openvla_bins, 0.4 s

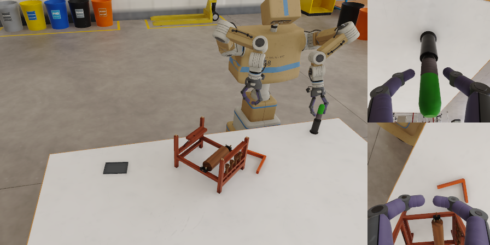R 341 -98 1498, 0 82 57, 66 43 -62, 11, tips 0 -14 129, 0 14 130. L 759 -55 1641, 14 97 21, 93 -21 31, 48, tips 0 33 146, 0 -32 146. Base. Camera 1006, 1 -83 -56

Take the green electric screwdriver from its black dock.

128 128 128 128 128 128 22 128 128 128 128 128 128 129 136 130 128 128 128 49 128 126 129 128 128 129 128 128 128
